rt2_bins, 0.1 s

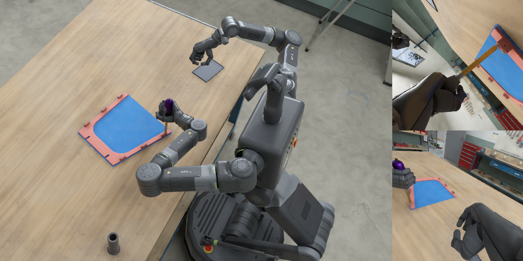R 449 -277 192, -12 33 -94, 94 35 0, 0, tips 18 36 107, 18 58 108, 6 43 74, -10 40 66, -22 39 59. L 508 42 164, 92 38 -9, -36 92 15, 0, tips 36 -63 103, 20 -36 71, 5 -34 71, -9 -30 66, -21 -29 65. Base. Camera 1 1078 1631, 17 -57 -80, -89 -43 12

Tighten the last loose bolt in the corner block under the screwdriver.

0 128 128 128 128 128 128 255 128 128 128 128 128 128 128 128 128 128 128 128 128 128 128 128 128 127 128 128 128 255 128 128 128 128 128 128 128 128 128 128 128 128 128 128 128 128 128 128
